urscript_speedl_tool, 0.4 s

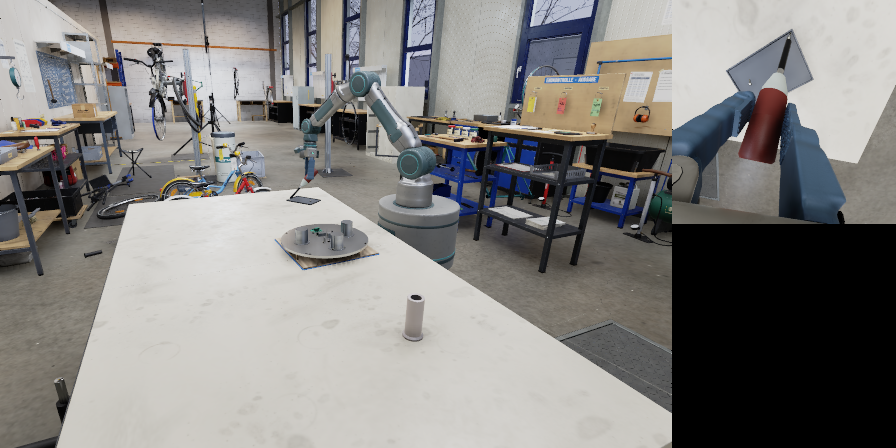R -137 419 1905, -6 99 -12, -28 9 96, 37. Base. Camera 530, 0 33 94, 100 -1 0

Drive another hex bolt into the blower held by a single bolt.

speedl(in_tool([-0.076, -0.019, 0.068, 0.21, 0.63, 0.38]), a=5)
rq_move(177)
set_base([0.000, 0.000, 0.000])
